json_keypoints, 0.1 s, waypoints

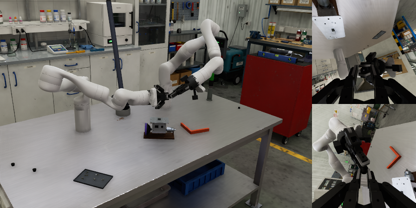R 461 -34 273, -6 98 -17, 30 -14 -94, 14. L 473 13 277, -21 -86 -46, 85 -39 34, 31. Camera 1560 -1043 804, -71 61 -36, 64 77 4
{"right": {"points": [468.3, -151.7, 292.5, 455.4, -31.3, 288.7, 465.8, -36.0, 256.5]}, "left": {"points": [498.8, 116.3, 332.3, 494.7, 3.0, 285.5, 451.4, 23.0, 268.4]}}

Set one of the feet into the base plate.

{"right": {"points": [468.3, -151.4, 294.0, 457.6, -32.0, 282.0, 463.8, -35.1, 263.1]}, "left": {"points": [498.5, 115.8, 332.5, 494.9, 2.8, 284.9, 451.5, 22.7, 267.9]}}
